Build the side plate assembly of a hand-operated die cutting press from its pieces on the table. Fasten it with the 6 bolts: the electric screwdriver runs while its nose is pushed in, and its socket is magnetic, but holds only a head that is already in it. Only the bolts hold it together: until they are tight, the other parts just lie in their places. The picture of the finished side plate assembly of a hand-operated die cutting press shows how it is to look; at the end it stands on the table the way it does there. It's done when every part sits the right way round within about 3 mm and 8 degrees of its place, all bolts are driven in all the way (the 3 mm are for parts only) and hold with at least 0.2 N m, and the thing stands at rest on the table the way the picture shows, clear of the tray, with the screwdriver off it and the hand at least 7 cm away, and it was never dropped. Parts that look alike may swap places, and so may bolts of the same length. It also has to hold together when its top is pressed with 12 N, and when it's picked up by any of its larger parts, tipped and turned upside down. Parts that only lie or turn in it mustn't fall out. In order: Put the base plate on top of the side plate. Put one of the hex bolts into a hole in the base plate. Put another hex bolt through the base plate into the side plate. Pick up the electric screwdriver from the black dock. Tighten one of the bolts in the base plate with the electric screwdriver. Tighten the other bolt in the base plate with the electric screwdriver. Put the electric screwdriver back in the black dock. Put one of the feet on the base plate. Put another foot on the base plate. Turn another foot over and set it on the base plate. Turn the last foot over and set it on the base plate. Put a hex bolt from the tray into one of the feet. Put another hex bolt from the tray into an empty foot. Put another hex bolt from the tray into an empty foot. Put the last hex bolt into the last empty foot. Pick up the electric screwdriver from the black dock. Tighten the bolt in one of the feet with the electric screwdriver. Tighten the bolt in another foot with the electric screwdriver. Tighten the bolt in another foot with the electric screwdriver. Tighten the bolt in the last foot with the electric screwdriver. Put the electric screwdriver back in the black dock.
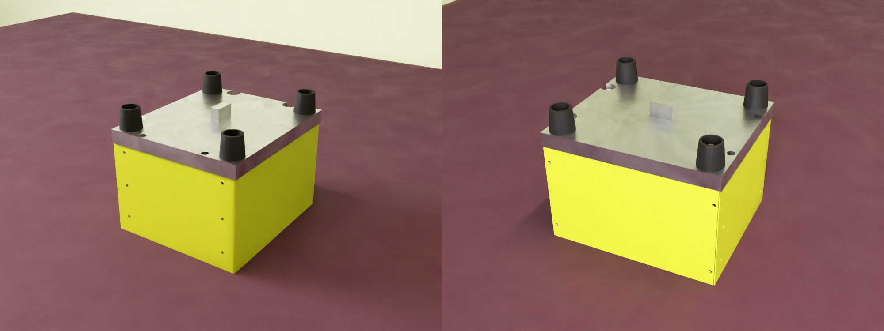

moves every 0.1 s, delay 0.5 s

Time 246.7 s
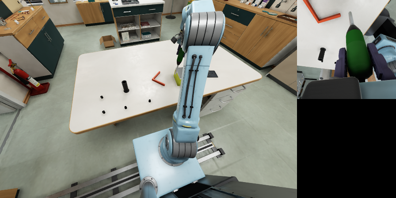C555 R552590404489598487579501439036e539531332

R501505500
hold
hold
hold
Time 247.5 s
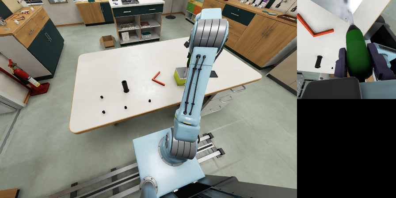C555 R569597407489599487579501439036e547536338

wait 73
R499499499
R497500497
R497500496
R497500496
R498501498
hold
R500500499
hold
hold
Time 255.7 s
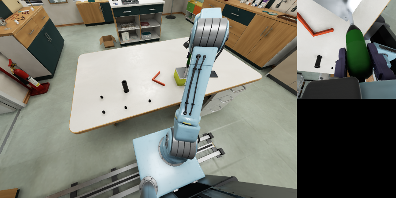C555 R568597406489599487579501439036e546535337

hold
hold
hold
hold
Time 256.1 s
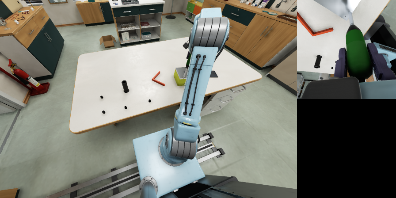C555 R568598405489599487579501439036e546535336

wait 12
R500501500
R500503500
hold
R500501500
hold
hold
hold
hold
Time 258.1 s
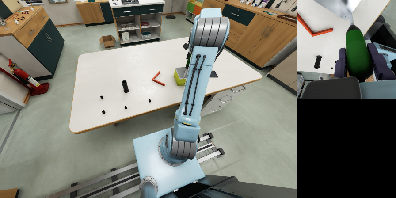C555 R568599405489599487579501439036e546535336

hold
hold
hold
hold
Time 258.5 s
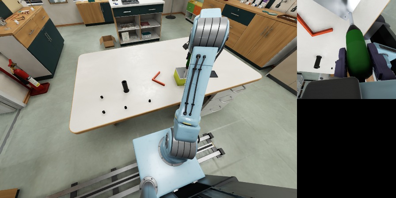C555 R568599405489599487579501439036e546535336

hold
hold
hold
hold
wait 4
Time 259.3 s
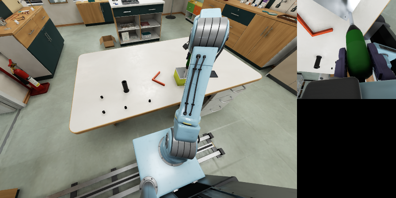C555 R568599405489599487579501439036e546535336

R500498501500504500500
R501496502500511500500
R502495502500516500500
R502496501501517499500
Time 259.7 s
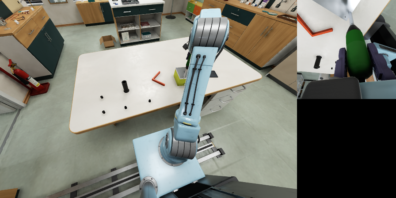C555 R568599405489598487579501439036e546535336

R502499502501517499500
R502499502500517500500
R503499502500517500500
R502499502500517500500
